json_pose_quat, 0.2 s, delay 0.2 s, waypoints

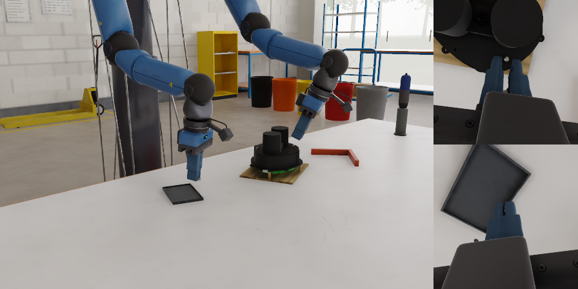R 464 -166 48, -13 -1 -99, -43 90 5, 2. L 519 176 110, -36 -18 -91, -45 89 0, 11. Base. Camera 1276 -755 389, -75 61 -25, 64 77 -1
{"right": {"position": [0.464, -0.166, 0.048], "rotation": [0.065, 0.222, -0.973, -0.009], "gripper": 0.002}, "left": {"position": [0.519, 0.176, 0.110], "rotation": [0.203, 0.224, -0.952, 0.049], "gripper": 0.011}, "base": [0.000, 0.000, 0.000]}

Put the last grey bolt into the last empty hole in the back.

{"right": {"position": [0.467, -0.133, 0.066], "rotation": [-0.005, 0.326, -0.943, -0.067], "gripper": 0.000}, "left": {"position": [0.521, 0.172, 0.150], "rotation": [0.222, 0.309, -0.920, 0.092], "gripper": 0.016}, "base": [0.000, -0.001, -0.001]}
